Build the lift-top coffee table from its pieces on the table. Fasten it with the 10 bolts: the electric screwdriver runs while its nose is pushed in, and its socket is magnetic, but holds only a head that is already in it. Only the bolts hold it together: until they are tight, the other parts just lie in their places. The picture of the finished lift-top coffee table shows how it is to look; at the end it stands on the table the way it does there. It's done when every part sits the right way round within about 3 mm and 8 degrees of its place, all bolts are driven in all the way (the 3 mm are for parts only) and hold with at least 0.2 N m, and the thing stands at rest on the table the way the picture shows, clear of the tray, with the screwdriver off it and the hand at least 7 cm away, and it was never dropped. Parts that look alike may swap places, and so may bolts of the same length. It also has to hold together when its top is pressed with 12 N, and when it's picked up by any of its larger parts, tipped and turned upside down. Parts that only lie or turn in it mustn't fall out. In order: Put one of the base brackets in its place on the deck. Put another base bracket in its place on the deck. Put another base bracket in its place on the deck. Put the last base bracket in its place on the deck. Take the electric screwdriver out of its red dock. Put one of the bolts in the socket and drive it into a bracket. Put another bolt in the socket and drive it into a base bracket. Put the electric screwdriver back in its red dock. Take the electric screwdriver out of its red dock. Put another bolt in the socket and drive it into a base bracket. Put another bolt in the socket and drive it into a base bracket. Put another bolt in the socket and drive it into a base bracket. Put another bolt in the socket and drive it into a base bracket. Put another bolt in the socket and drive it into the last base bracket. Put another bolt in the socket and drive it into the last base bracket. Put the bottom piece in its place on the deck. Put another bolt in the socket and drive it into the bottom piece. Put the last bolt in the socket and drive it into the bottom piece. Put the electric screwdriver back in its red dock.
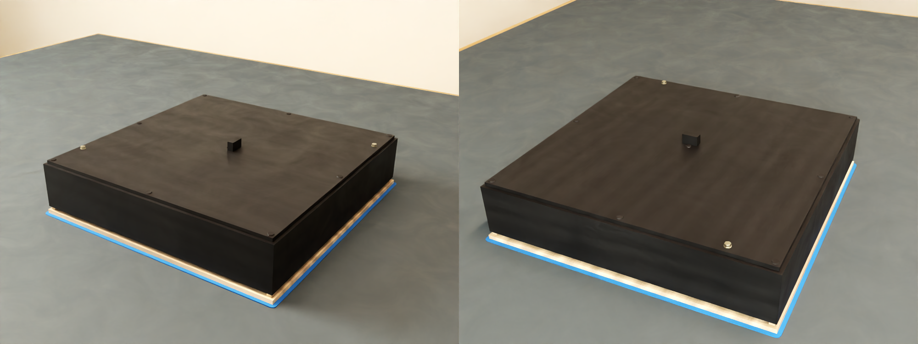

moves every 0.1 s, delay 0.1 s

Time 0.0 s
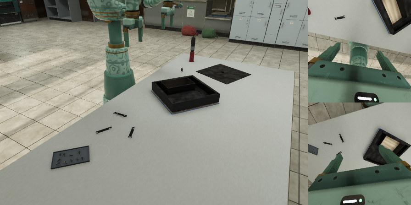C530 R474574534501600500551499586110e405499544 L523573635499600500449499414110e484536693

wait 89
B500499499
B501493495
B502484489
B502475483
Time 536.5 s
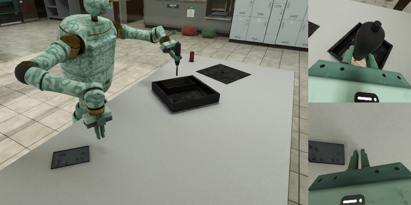C530 R445652438501600499579500561009e372582452 L541608577560563450436499423035e500596669

B501509514
B503509515
B506518531
B508527546
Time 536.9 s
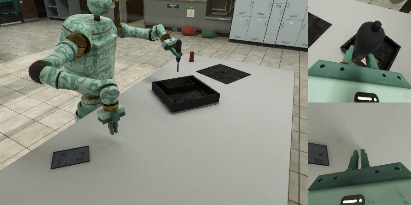C530 R457653446501600500575499566009e385582457 L543608590563563455441500419035e497596683

B509531553
B509530551
B507524542
B504515526
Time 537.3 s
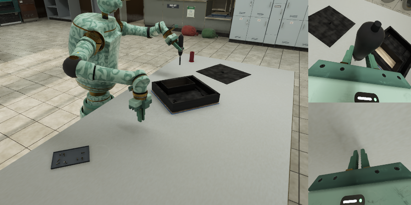C530 R488652471501600499564500577009e413582470 L551608628569563464454499411035e491596710

hold
hold
L498498498
hold
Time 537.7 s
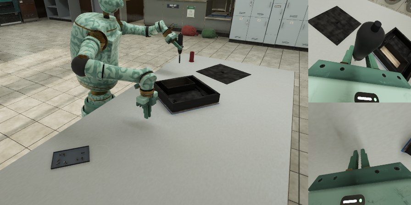C530 R492652476501600499562500579009e421582475 L551608634570563466457500410035e487596718

hold
hold
hold
hold
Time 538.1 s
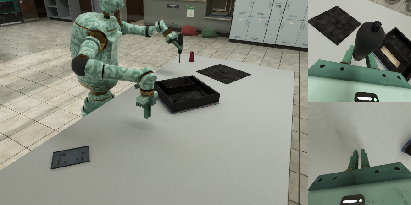C530 R492652476501600500562500579009e421582475 L551608635570563466457500410035e487596718

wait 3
L499498501
L500498506500499500500
L501498512500497500500
L503498521500495501500
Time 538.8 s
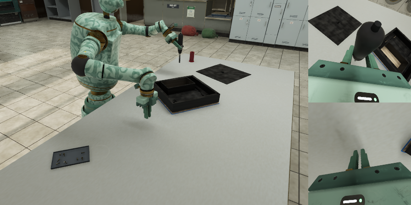C530 R492652476501600500562500579009e421582475 L551608636570563467458500409035e487596718

L505498530501493501500
L508497540501491501500
L508496546500490502500
L508495548500489501500
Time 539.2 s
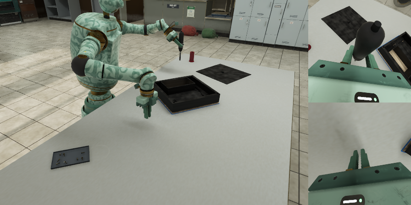C530 R492652476501600500562500579009e421582475 L554608651572565476469499405035e483594724

L509495549501489500500
L509496549501489500500
L509496548501488500500
L509496547500488500500
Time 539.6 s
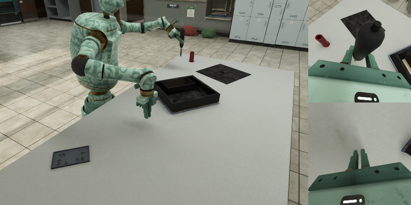C530 R492652476501600500562500579009e421582475 L558607673575565489485500401035e475591733

L509495548500489499500
L508495548500489498500
L507495547500489498500
L507495542501490498500
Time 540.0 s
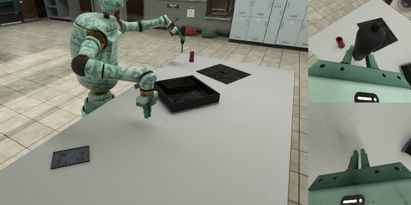C530 R492652476501600500562500579009e421582475 L563605694576564502503499400035e468589738

L506496534501492498500
L503497524500494499500
L501497515500496499500
L500498507
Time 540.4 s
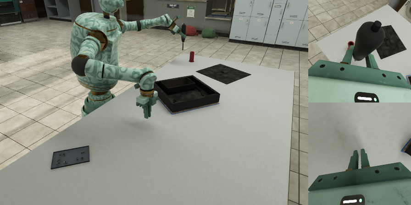C530 R492652476501600499562500579009e421582475 L565604708577563511514500401035e464588741

hold
hold
hold
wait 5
L502498501
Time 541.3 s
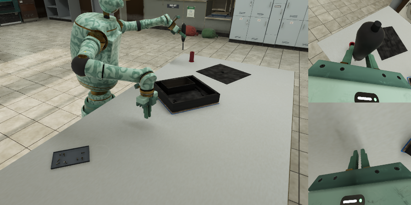C530 R492652476501600499562500579009e421582475 L565604709577563511515500401035e464588741

L506499504
L513499507e506498497
L519498510
L524498512
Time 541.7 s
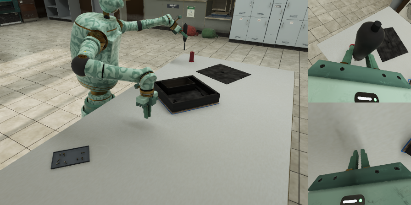C530 R492652476501600499562500579009e421582475 L569605710577563511515500401035e465588740

L528499514
L528500515
L525502514
L518506510
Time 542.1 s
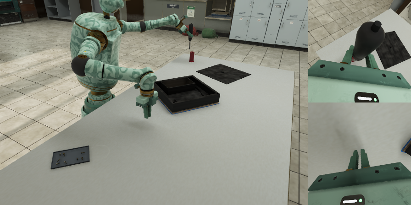C530 R492652476501600499562500579009e421582475 L582605717577563511515500401035e473589735

L512511507
L506517505
L502522501
L499525500
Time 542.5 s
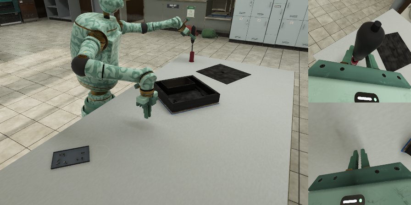C530 R492652476501600499562500579009e421582475 L588612720577563511515500401035e476591732

L498527500
L499526500
L499525500
L499521500
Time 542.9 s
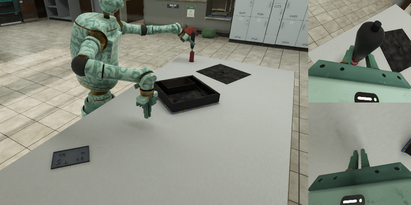C530 R492652476501600499562500579009e421582475 L588624720577563511515500401035e475596732

L498516500
L498511500
L499507500
L499506500
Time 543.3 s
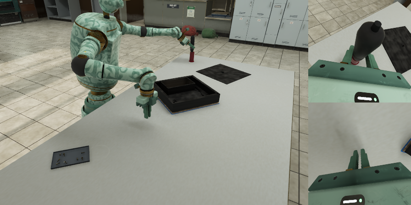C530 R492652476501600500562500579009e421582475 L587630720578562511515500401035e474598731

L499507500
L499508500
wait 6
L500508500500501502500
L500508500499501503500
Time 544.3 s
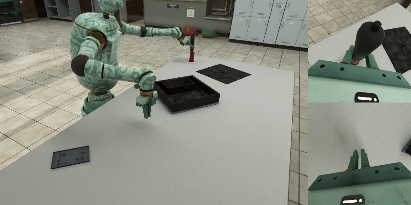C530 R492652476501600500562500579009e421582475 L587630720578561511515500401035e474599731

L500508500499500504500
L500508500500500504500
L500508500500500504500
hold
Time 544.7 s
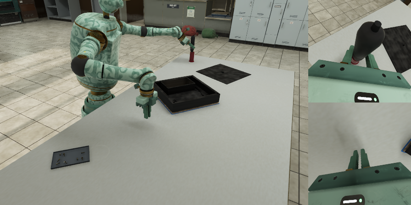C530 R492652476501600500562500579009e421582475 L588630720576564511514500401035e475598730

hold
L499507500500500502500
hold
hold
hold
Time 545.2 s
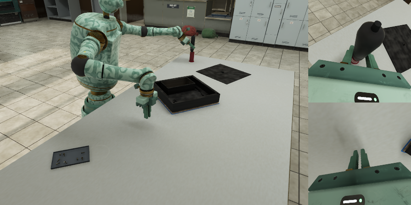C530 R492652476501600500562500579009e421582475 L588630720575565511514500401035e476598730

hold
L499508500500500502529
hold
hold
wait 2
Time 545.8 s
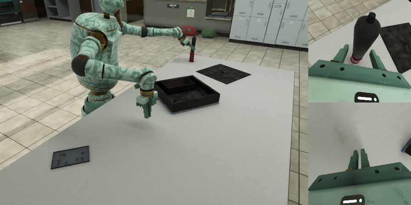C530 R493652476501600499562500579009e421582475 L588633720574566511514500401064e476599730

hold
hold
L497499500
L493498499
L487498499
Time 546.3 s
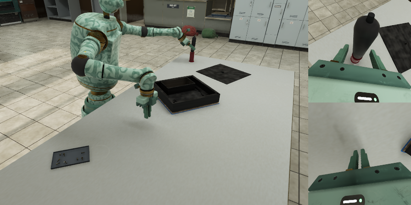C530 R492652476501600499562500579009e421582475 L587632720574567511514500401064e475598730

L482497498
L477494497
L472491496e479489517
L469488496
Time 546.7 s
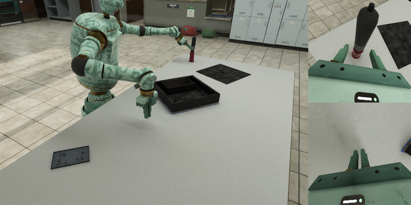C530 R492652476501600500562500579009e421582475 L580631719574566511514500401064e470597735

L468485496
L470484495
L474485496
L481489497
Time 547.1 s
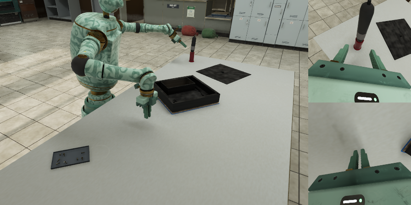C530 R492652476501600500562500579009e421582475 L566625717574566511514500401064e460591742

L488492498
L495496499
hold
hold
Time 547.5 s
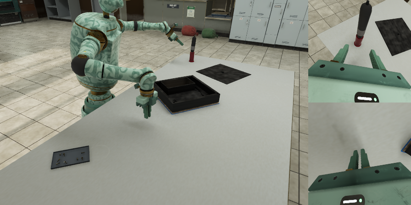C530 R492652476501600500562500579009e421582475 L560621716574566511514500401064e456589744

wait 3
L497501500500500501506
L493503499499500503500
L493506500499500504500
L498510500499501505500
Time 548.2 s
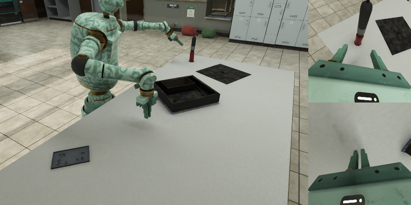C530 R492652476501600499562500579009e421582475 L559622716572568510514500401070e455588745

L506513501499501504500
L514513502500500503500
L516511502
L513507502
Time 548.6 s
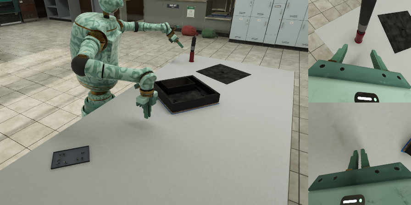C530 R492652476501600499562500579009e421582475 L562627716568573509513500401070e459591743

L508504501
hold
hold
hold
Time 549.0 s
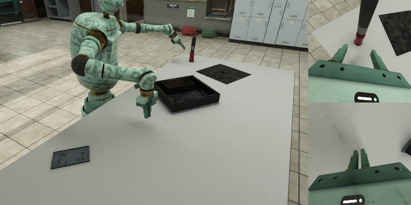C530 R492652476501600499562500579009e421582475 L566630717568573509514500401070e462593741

hold
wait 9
L501499501500500500482
L503500501
L507502501
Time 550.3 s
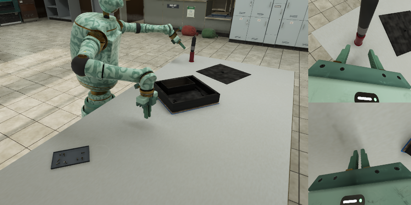C530 R492652476501600499562500579009e421582475 L566630717568573509514500401052e462593741

L511504502
L515505502
L519506503499500500500
L521507503
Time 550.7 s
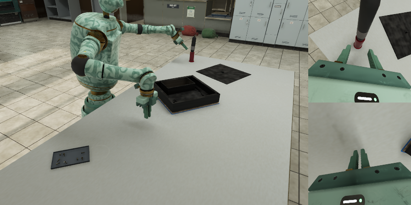C530 R492652476501600499562500579009e421582475 L572632718568573509513500401052e465595738

L521505503
L520503503
L517502503
L515500503
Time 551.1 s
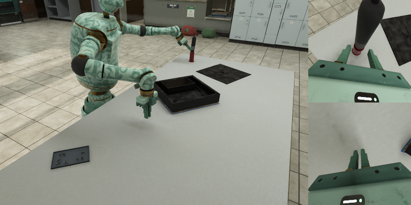C530 R492652476501600499562500579009e421582475 L581634719568573509513499401052e473597733

L513499502
L510499501
L506499502
L503499501
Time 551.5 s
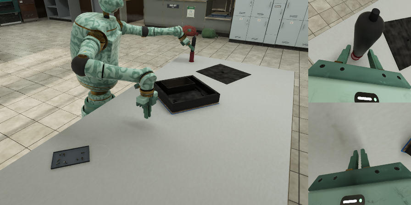C530 R492652476501600499562500579009e421582475 L587634720568573509514499401052e477598728

L501499501
hold
L500500500
L500500500500500500460
L499500500500500500460
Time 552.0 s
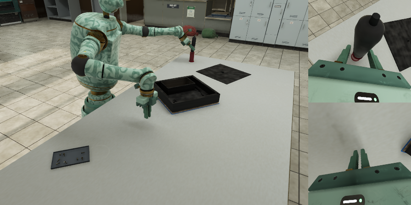C530 R492652476501600499562500579009e421582475 L587634720568573509514499401052e478598727

L499499500500500500460
L499499499500500500490
L499499499500500500490
L499499500500500500490
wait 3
L499496500
L499493500
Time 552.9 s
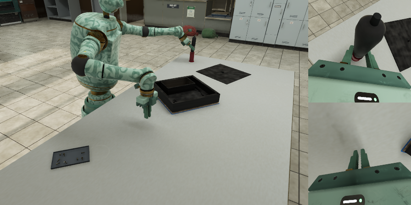C530 R492652476501600499562500579009e421582475 L587634720568573509514500401036e478598727

L499487500
L499480500
L499474500e502488503
L499469500
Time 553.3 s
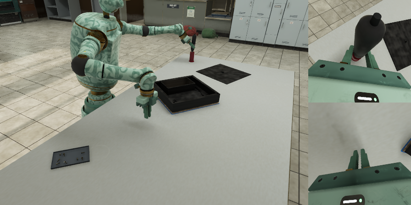C530 R492652476501600499562500579009e421582475 L587629720568573509514499401036e478596728

L499464500
L500462500
L500464499
L500470499
